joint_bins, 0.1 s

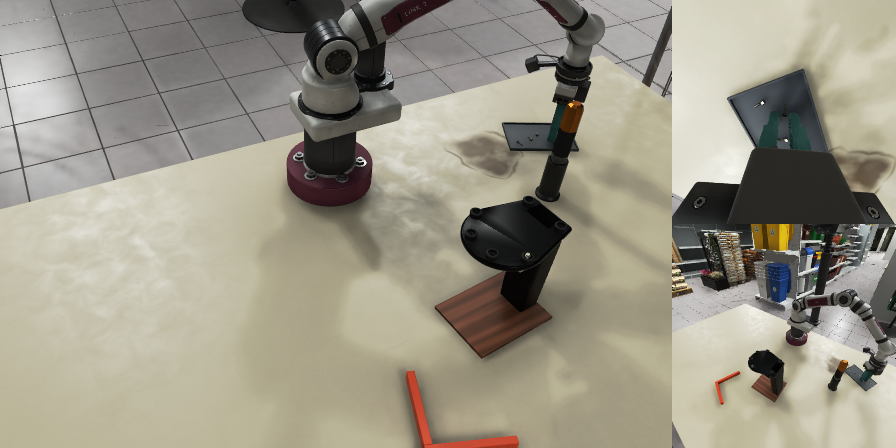R joints -81 60 70 -16 59 26, 76 501 17, 0 0 -100, 64 -77 0, 12. Camera 937 -445 871, -65 32 -69, 42 91 2

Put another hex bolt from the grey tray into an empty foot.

128 128 129 128 127 128 39
